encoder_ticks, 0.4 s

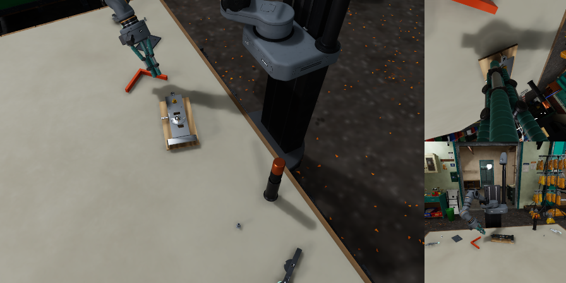R joints 48 -24 50 89 5 80 9, 504 -129 96, -16 54 -82, -96 -30 -1, 9. Torso joints 719. Base. Camera 743 882 1025, -25 -53 -81, -90 45 -2
2592,1780,2621,3060,2106,2953,2146,9,719,0,0,2048

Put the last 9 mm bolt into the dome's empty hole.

2589,1740,2654,3047,2175,3008,1842,0,720,0,0,2048
